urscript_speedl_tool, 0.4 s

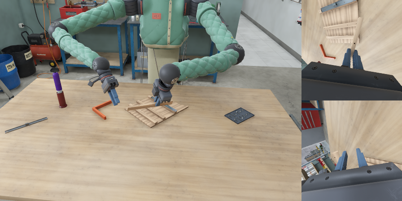R -173 603 957, 39 71 -59, -40 71 58, 28. L 33 593 938, -23 91 35, 32 41 -86, 8. Base. Camera 760, 0 53 85, 100 0 0

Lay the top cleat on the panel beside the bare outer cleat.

speedl(in_tool([0.191, 0.129, -0.067, -0.36, -0.01, -0.01]), a=5) # right
rq_move(189) # right
speedl(in_tool([-0.065, -0.078, 0.158, -0.46, 0.33, 1.58]), a=5) # left
rq_move(255) # left
set_base([0.000, 0.000, 0.000])
